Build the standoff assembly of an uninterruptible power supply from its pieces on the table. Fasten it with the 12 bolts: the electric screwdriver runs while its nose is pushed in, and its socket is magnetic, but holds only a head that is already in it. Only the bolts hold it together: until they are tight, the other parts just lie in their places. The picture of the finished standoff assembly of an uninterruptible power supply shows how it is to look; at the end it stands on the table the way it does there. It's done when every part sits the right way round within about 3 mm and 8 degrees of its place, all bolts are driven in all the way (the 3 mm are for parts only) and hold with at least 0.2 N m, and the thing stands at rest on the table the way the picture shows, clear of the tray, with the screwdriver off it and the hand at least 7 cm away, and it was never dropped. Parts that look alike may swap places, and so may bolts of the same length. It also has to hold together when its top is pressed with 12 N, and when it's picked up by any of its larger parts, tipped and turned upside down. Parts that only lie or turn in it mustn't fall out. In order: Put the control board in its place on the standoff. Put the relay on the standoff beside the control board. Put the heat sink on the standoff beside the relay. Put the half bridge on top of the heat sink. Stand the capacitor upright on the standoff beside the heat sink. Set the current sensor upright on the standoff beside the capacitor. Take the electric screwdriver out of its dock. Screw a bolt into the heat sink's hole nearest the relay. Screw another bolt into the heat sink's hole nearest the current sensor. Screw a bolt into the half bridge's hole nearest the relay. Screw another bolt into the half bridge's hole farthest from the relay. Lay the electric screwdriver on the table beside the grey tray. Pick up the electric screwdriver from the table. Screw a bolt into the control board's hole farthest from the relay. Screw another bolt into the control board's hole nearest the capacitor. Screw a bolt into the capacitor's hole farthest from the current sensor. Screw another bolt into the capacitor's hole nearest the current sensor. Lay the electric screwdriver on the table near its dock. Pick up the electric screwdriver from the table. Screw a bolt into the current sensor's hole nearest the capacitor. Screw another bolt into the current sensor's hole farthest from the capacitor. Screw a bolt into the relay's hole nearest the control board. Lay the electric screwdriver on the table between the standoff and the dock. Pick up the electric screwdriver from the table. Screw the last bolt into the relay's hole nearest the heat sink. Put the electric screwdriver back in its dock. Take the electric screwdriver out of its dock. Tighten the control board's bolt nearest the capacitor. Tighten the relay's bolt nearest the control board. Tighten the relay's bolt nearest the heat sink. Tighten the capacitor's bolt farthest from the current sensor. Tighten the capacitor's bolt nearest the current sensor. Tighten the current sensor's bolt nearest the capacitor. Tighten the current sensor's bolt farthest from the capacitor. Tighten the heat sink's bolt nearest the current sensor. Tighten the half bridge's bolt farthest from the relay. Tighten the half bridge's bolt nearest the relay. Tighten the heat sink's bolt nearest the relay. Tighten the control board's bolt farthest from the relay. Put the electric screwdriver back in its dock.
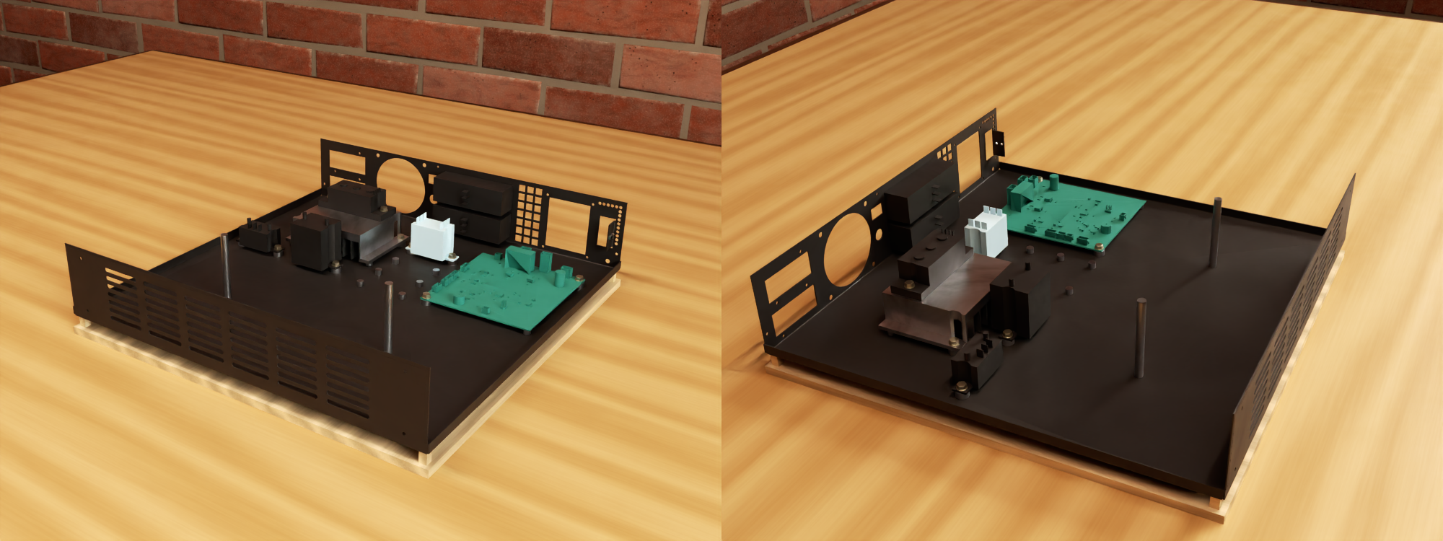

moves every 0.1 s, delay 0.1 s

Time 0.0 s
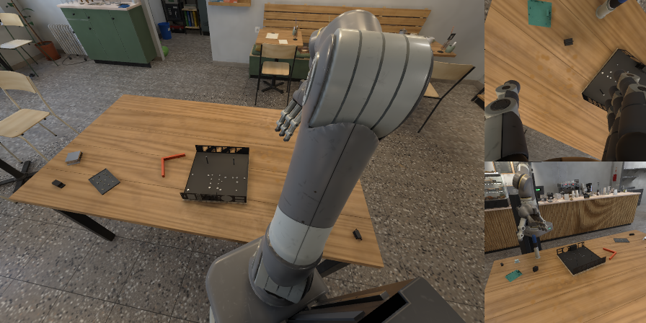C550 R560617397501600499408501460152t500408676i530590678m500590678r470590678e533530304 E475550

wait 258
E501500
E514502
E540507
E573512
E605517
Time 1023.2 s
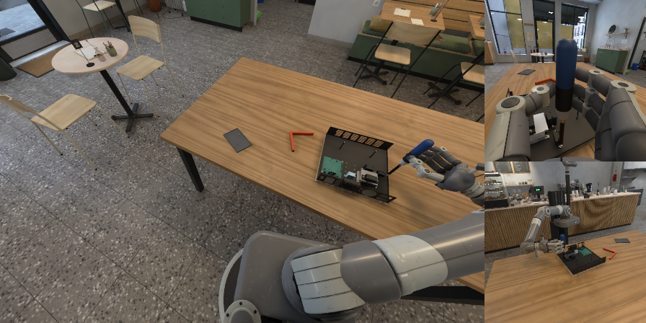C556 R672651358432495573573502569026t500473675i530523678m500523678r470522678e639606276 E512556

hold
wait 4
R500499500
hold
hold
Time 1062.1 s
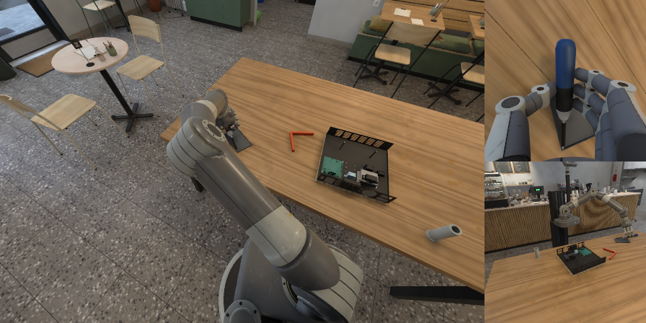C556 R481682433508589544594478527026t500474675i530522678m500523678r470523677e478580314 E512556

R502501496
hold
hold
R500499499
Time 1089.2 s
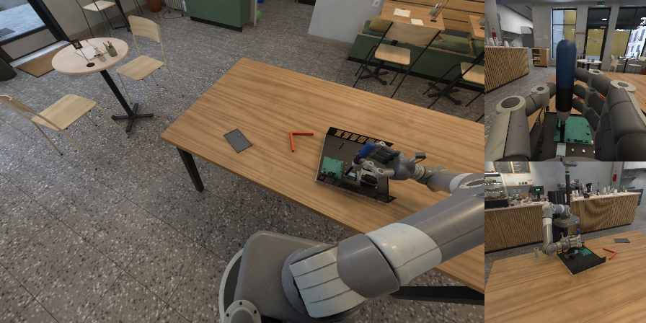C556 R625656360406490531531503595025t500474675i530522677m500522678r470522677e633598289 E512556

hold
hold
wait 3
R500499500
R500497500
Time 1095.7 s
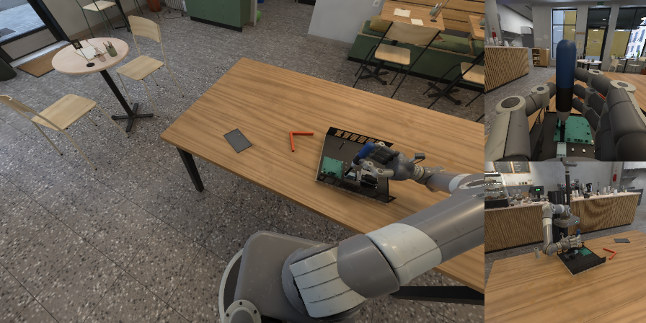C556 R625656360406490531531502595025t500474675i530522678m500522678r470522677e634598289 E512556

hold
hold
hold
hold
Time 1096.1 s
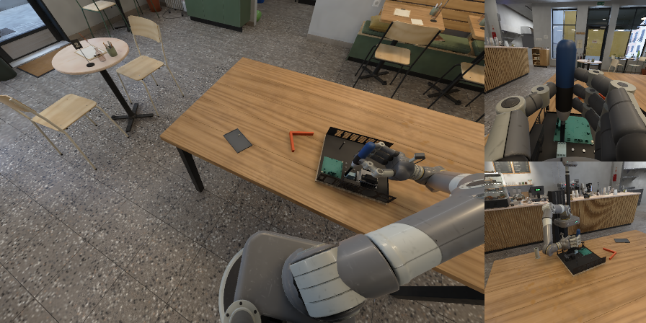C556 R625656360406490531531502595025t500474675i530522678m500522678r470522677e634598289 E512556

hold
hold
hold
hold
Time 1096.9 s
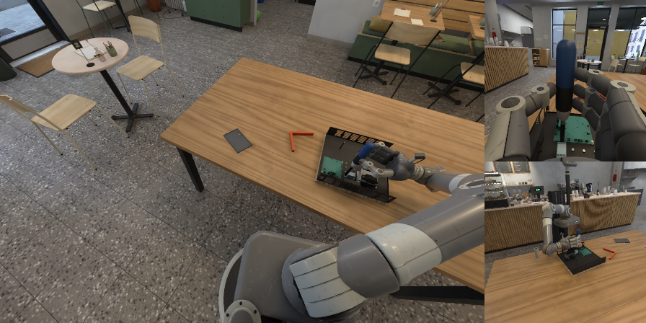C556 R625656360406490531531502595025t500474675i530522678m500522678r470522677e634598289 E512556

hold
hold
hold
Ri500489496
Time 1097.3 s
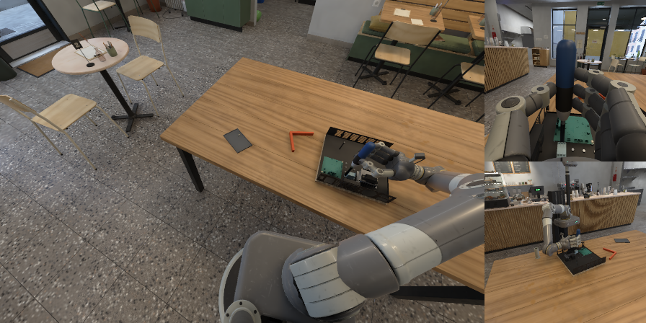C556 R625656360406490531531502595025t500474675i530522678m500522678r470522677e634598289 E512556

hold
hold
hold
hold
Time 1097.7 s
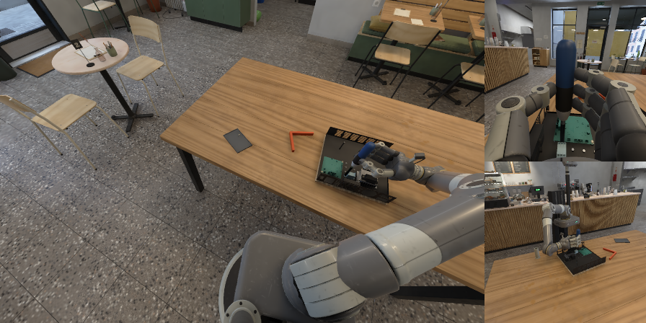C556 R625656360406490531531502595025t500474675i530522678m500522678r470522677e634598289 E512556

hold
hold
hold
hold
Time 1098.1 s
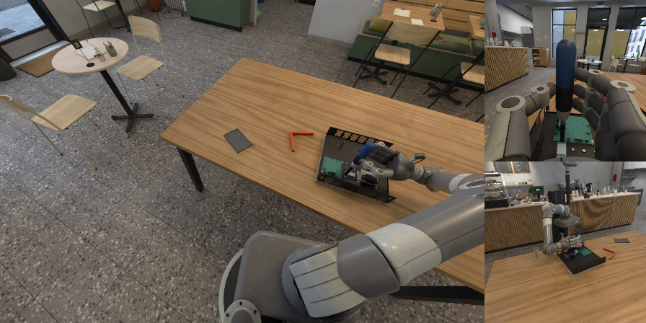C556 R625656360406490531531502595025t500474675i530522678m500522678r470522677e634598289 E512556

hold
hold
hold
hold
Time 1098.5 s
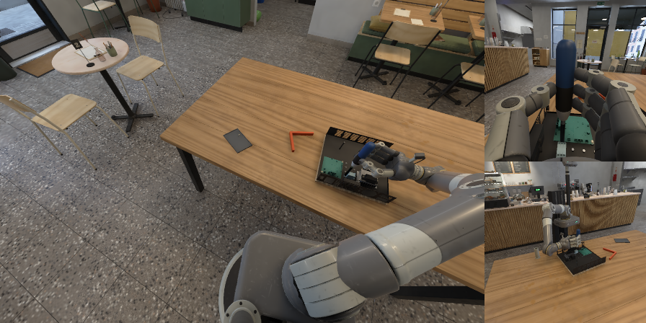C556 R625656360406490531531502595025t500474675i530522678m500522678r470522677e634598289 E512556

hold
hold
hold
hold
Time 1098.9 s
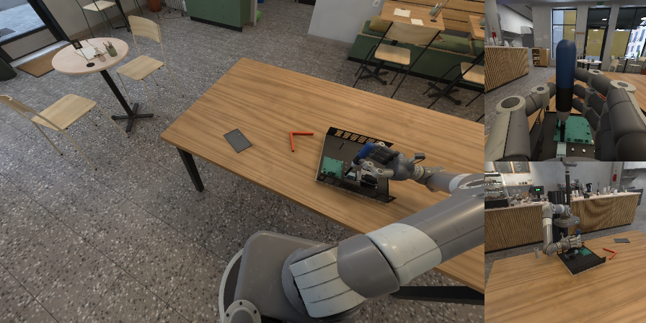C556 R625656360406490531531502595025t500474675i530522678m500522678r470522677e634598289 E512556

hold
hold
hold
hold
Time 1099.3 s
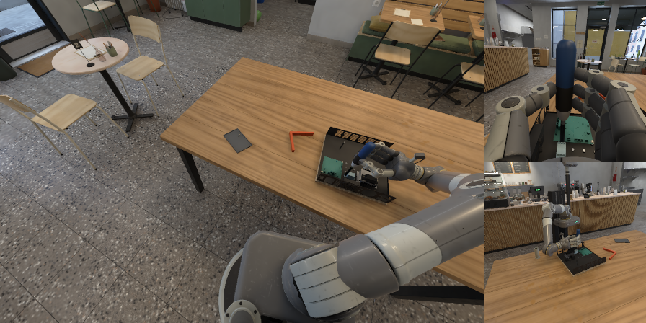C556 R625656360406490531531502595025t500474675i530522678m500522678r470522677e634598289 E512556

hold
hold
R500499500
R500497500
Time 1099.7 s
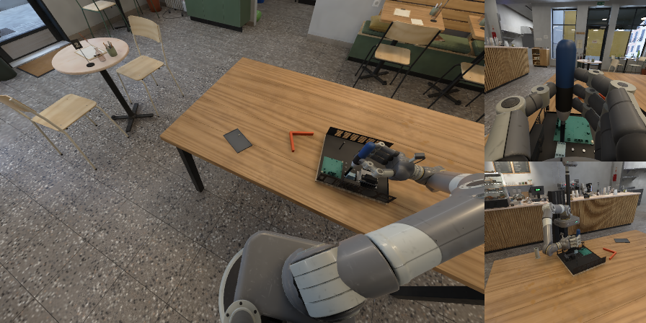C556 R625656360406490531531503595025t500474675i530522678m500522678r470522677e633598289 E512556

R499493500
R498488501
R498482500
R499478500
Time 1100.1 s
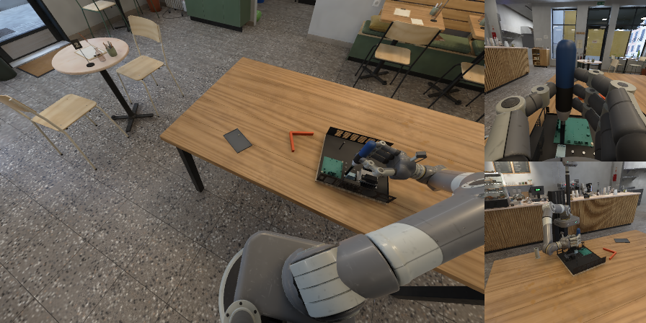C556 R624654360406490531531503595025t500474675i530522678m500522678r470522677e633596288 E512556

R500473500500500499500
R503471499500500497500
R511474496500500491500e491476497
R520481492500500485500
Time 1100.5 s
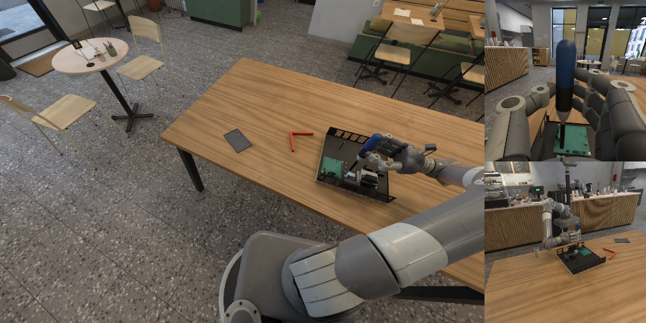C556 R625643360405492532532502595025t500474675i530522678m500522678r470522677e631587286 E512556

R528489488500499478500
R535496484499498473500
R539499483499497470500
R540500483499495469500
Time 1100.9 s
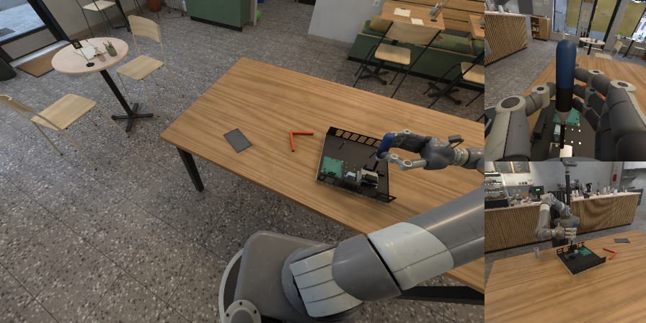C556 R637638355407523530530493595025t500474675i530522678m500522678r470522677e627577284 E512556

R541500482498494469500
R542500480498493469500
R541498479497492469500
R540497478496492469500e481475503
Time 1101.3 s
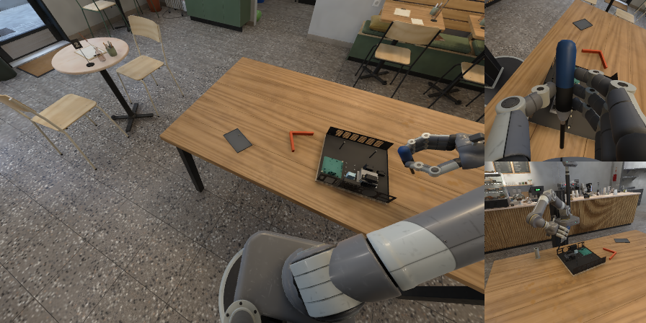C556 R657638346429567521513484598025t500474675i530522678m500522678r470522677e621568284 E512556

R539500479496492471500
R536508481495492474500
R531519484495493478500
R525529487496494482500
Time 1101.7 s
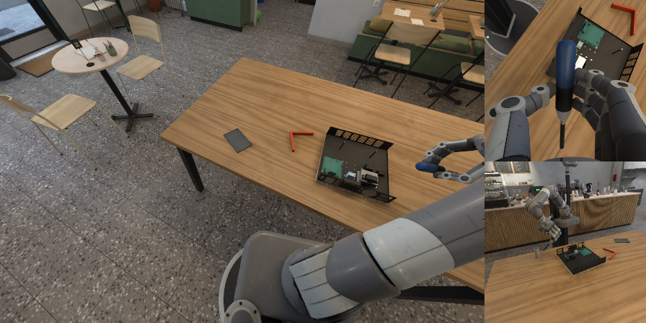C556 R675641336460591508496489599025t500474675i530522678m500522678r470522677e615560285 E512556

R519539491497495486500
R515546494497496489500
R513551495498497491500
R511551495498497492500
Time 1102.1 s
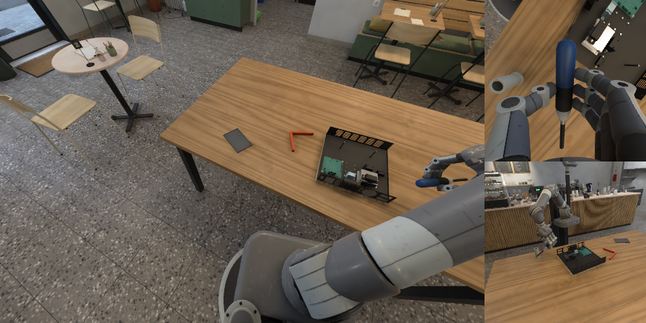C556 R682656333476597502489495599025t500474675i530522678m500522678r470522678e615561286 E512556

R510548494498497493500
R507543496498498494500
R503537498499498495500
R501530499
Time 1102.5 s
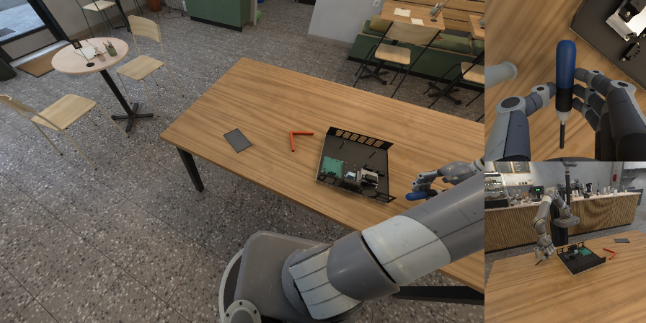C556 R687677330486599498485500599025t500474675i530522678m500522678r470522678e619567288 E512556

R499522499500500498500
R499516500500500499500
R499510501
R500506500
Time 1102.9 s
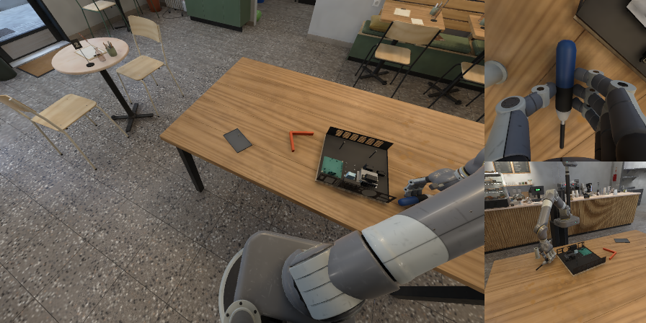C556 R688688330489599498483501599025t500474675i530522678m500522678r470522678e621571289 E512556

R500503500
R500502500
hold
hold
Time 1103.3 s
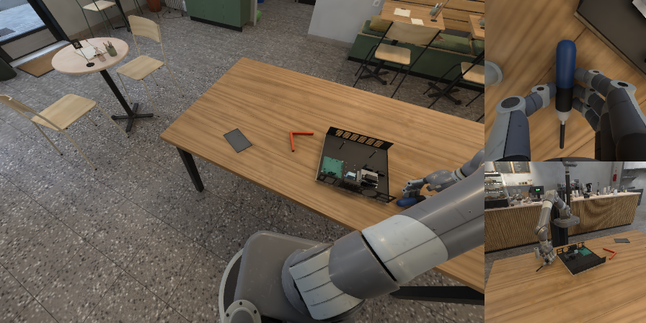C556 R688690330489599498483500599025t500474675i530522678m500522678r470522678e621572290 E512556

R499498499
hold
hold
hold
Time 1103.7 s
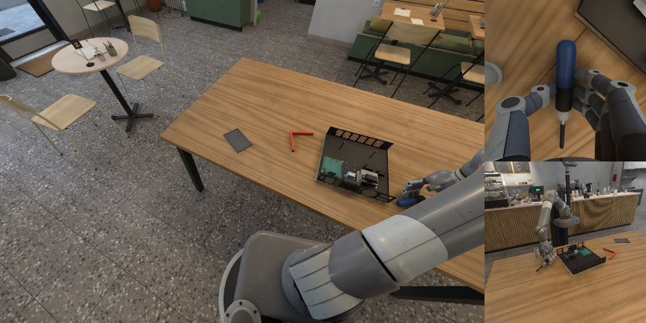C556 R688690330489599498483500599025t500474675i530522678m500522678r470522678e621571289 E512556

R500500500t500521492i500490497m500487495r500488496
Rt500510497i500496499m500494498r500495498
Rt500499500i500501500m500501500r500501500
R500499500500500498500t500498500i500502500m500502500r500502500
R500499500501500495500t500497500i500503500m500503500r500503500
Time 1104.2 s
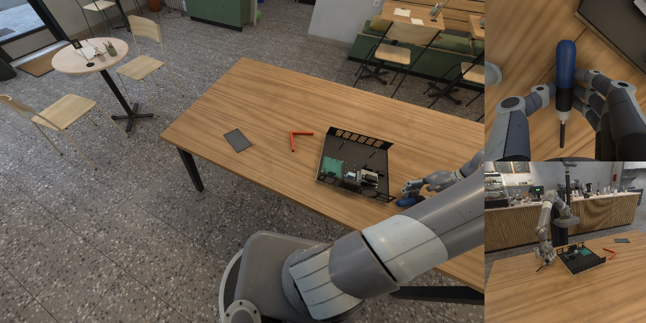C556 R688690330490599498483501599029t500472676i530523678m500524678r470524678e621571290 E512556

R500501500502499492500t500497500i500504500m500504500r500503500
R500502499503499490500t500493500i500509500m500508500r500508500
R499502499503499492500t500493500
Rt500495500
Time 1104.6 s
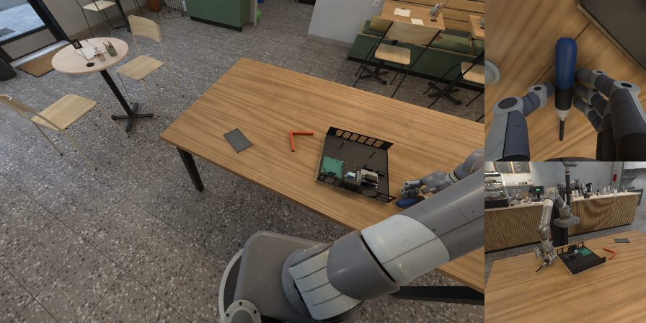C556 R688691330501600501482499598039t500467676i530529678m500529678r470529678e618566289 E512556

R500500500t500498500m500503500
Rr500501500
R500499500
hold
hold
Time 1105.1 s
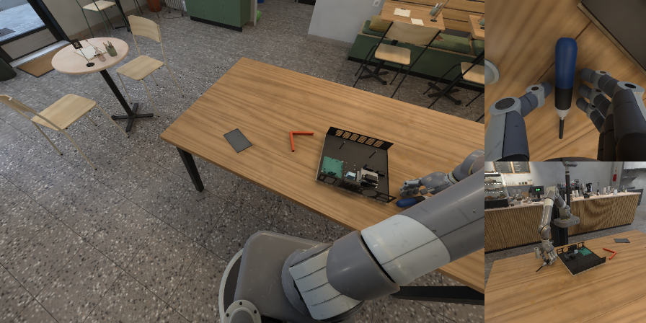C556 R688691330502600502482499598046t500464676i530533678m500533678r470533678e617564288 E512556

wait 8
R500501500t500504499i500498500m500498500r500498500
R500502499t500509498i500496499m500495499r500495499
R500502499t500515496i500493498m500492498r500493498
Rt500513497i500493499r500493499
Rt500495502i500502501m500502501r500503501
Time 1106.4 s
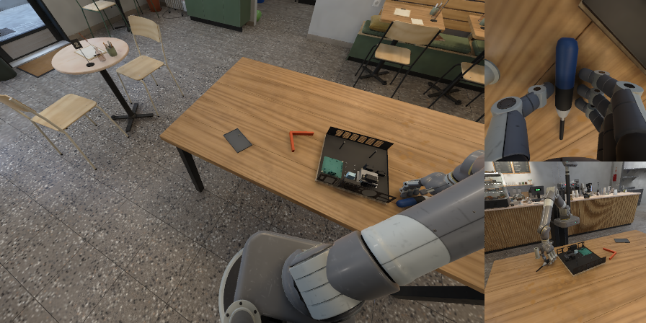C556 R688691330502600502482499598032t500473674i530528677m500528677r470528677e617565288 E512556

Rt500490503
Rt500492503i500502501m500503502r500502501
Rt500498501i500496501m500496501r500496501
Ri500496500m500495500r500495500
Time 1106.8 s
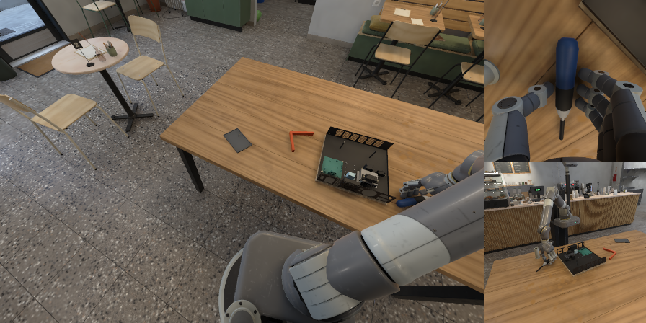C556 R688691330502600502482499598040t500467676i530530678m500531678r470531678e617565288 E512556

Rt500501500i500495500m500494500r500495500
Ri500495500m500494500r500494500
Ri500495500m500494500
Ri500495500m500494500r500495500
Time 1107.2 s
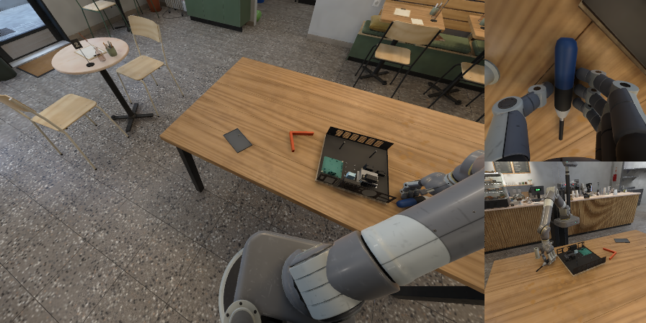C556 R688691330502600502482499598034t500467676i530525678m500525678r470525678e617565288 E512556

Ri500495500m500499500r500494500
Rt500506498i500497499m500496498r500497499
R500500499t500516495i500493497m500492497r500493497
Rt500525491i500489495m500487495r500489495
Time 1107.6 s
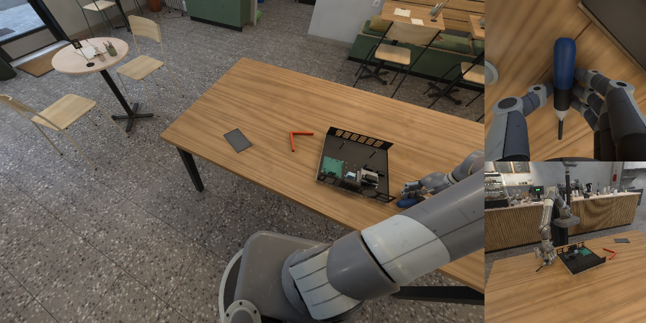C556 R688691330502600502482499598030t500468676i530521678m500521678r470521679e617565288 E512556

R500499499t500525490i500488495m500487495r500487495
Rt500524491i500487495m500486495r500486495
hold
hold
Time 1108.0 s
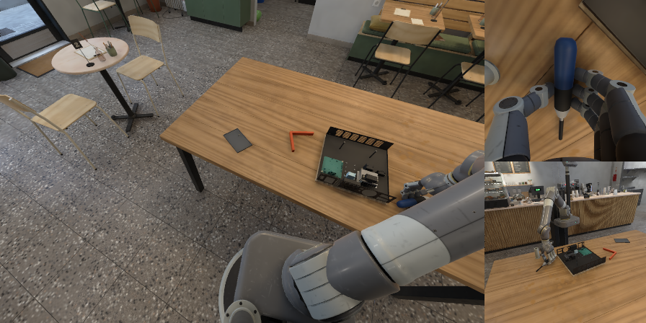C556 R688691330502600502482499598026t500471675i530521677m500521678r470521678e617565288 E512556

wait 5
R500499500500500499500
hold
hold
hold
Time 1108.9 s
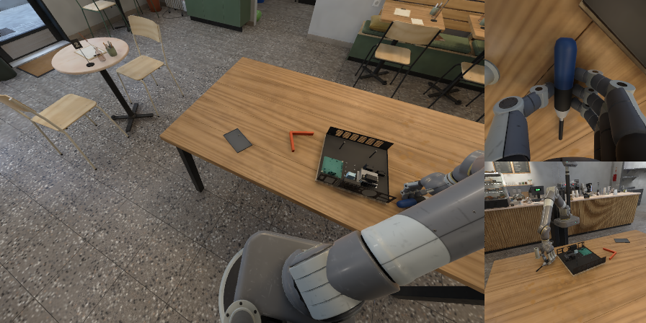C556 R688691330503600502482499598026t500471675i530521677m500521678r470520678e617565288 E512556

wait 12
Rm500485495
Rt500523492
hold
hold
R500496500
R500493500
R500487500m500486495
R499481501
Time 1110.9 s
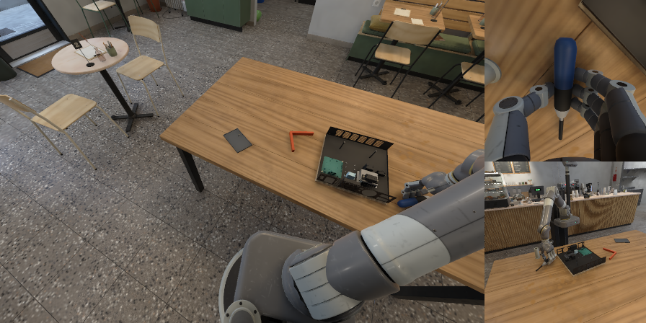C556 R688690330503600502482499598026t500471675i530521677m500520678r470520678e617564288 E512556

R496473502500500501500
R494466504500500502500
R492458507500501503500
R489452511500501503500
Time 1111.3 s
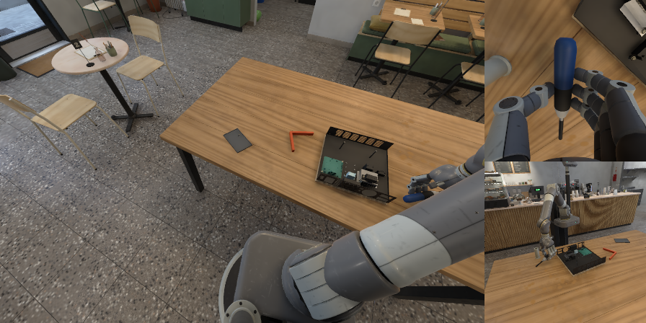C556 R686677331501600502482498598026t500471675i530521677m500520678r470520678e613559287 E512556

R487449512499500503500
R487450511499500504500
R487452511500500505500
R485453512500501505500r500486495
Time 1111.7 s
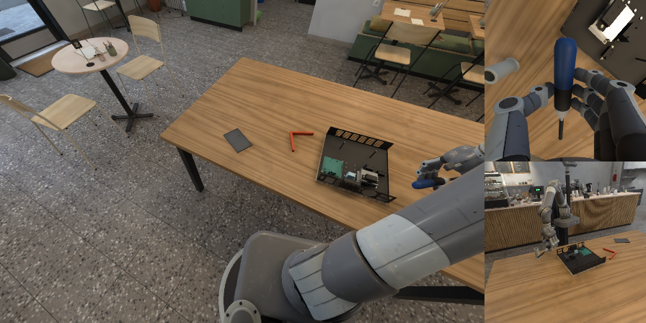C556 R680653336496600502483498598026t500471675i530521677m500520678r470520678e605550286 E512556

R481459517500501505500
R477468522499500507500
R471480526499501509500
R466490529499501510500
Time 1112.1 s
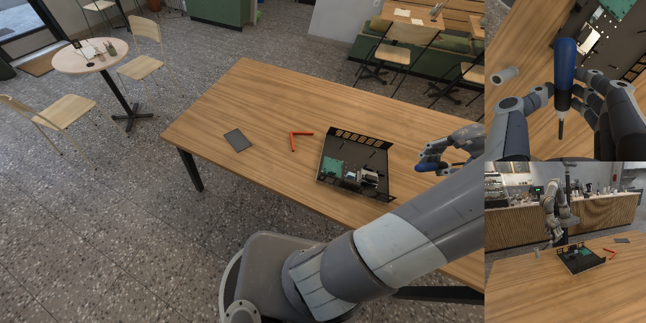C556 R670639345486599501485496599026t500471675i530521677m500520678r470520678e601549288 E512556

R463496532500501511500
R464499534500501511500
R463501534499501512500
R460500533499501512500i500487496
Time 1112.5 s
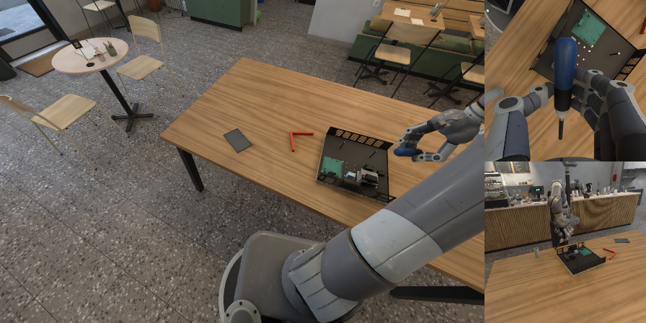C556 R654638360470595501487495599026t500471675i530521677m500520678r470520678e602552295 E512556

R458501530499502512500
R457500528500502512500
R456500528500501512500
R455500528499501511500
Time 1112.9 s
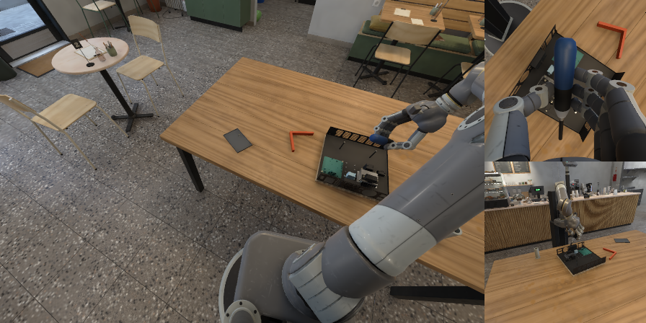C556 R637639372455589501490494599026t500471675i530521678m500520678r470520678e602555300 E512556

R454500527499501512500
R455500526499501512500
R456500525500501512500
R455500525500501512500
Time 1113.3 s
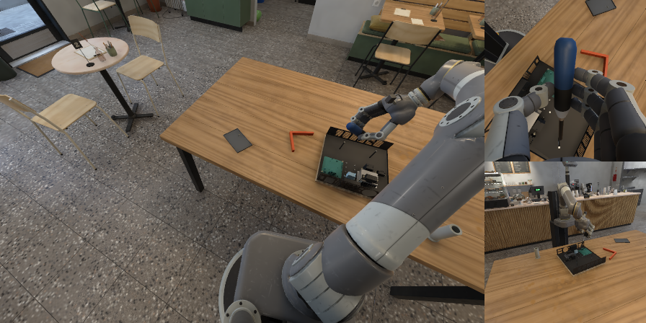C556 R617639384440580500492494600026t500471675i530521678m500520678r470520678e601559306 E512556

R454499523499501511500
R454499522499501511500
R454500521499501512500
R456500521499502512500
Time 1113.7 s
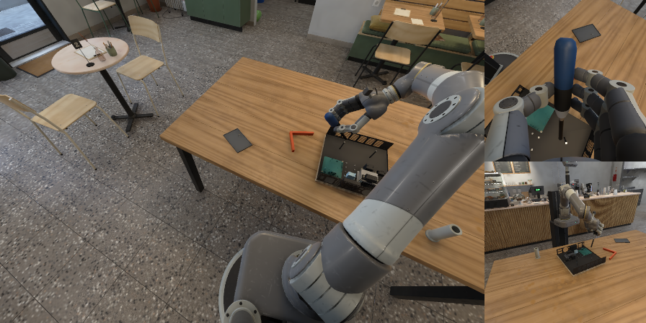C556 R597639394428569500494494600026t500471675i530521678m500520678r470520678e599562311 E512556

R455500521499502511500
R455499519499501511500
R453499519500501511500
R454501520499501511500
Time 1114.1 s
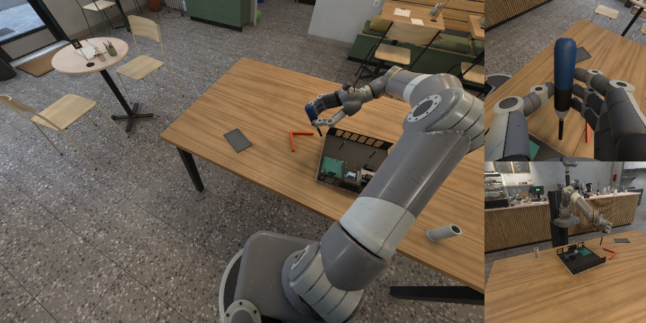C556 R577639403417555500497496600026t500471675i530521678m500520678r470520678e597566317 E512556

R453502520499501511500
R451502519499501511500
R450500518499501510500
R450498517499501510500
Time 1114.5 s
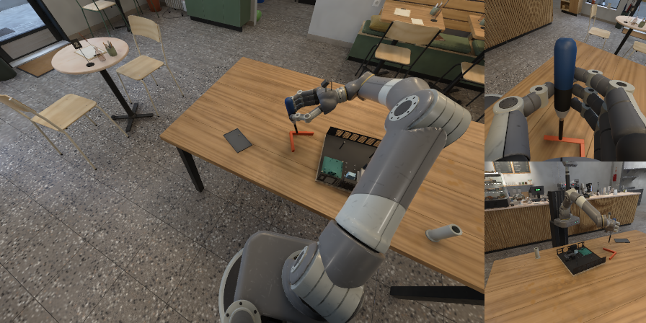C556 R555640412409541499498497600026t500471675i530520678m500520678r470520678e594571324 E512556

R451498517500501510500
R452500515499501510500
R451500515499501510500i500487495
R452501515499501509500
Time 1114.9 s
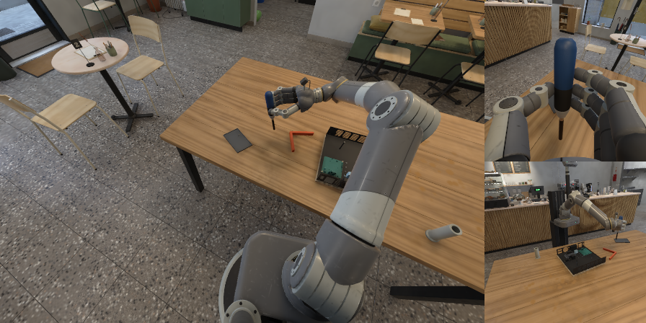C556 R533640420404527499499499600026t500471675i530520678m500520678r470520678e589577331 E512556

R452502514499501509500
R453503514499501509500
R456509514500501509500
R461516512500501508500
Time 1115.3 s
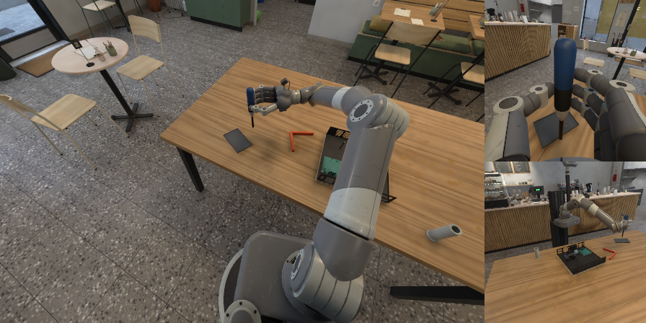C556 R510642427401511499499501600026t500471675i530520677m500520678r470520678e582588340 E512556

R471524509499501506500
R480527507500501504500
R487524505500501502500
R493517503500501501500
